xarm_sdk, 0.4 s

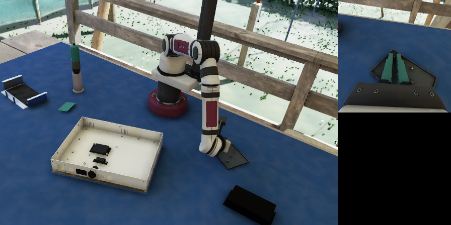R 71 307 17, -84 -6 -54, -7 100 0, 10. Camera 969 546 768, -71 -39 -58, -54 84 9
arm.set_servo_cartesian([70.9, 307.4, 16.8, -179.8, -57.6, -176.4])
arm.set_gripper_position(106)

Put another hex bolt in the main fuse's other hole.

arm.set_servo_cartesian([70.5, 306.5, 23.8, -179.8, -57.6, -176.4])
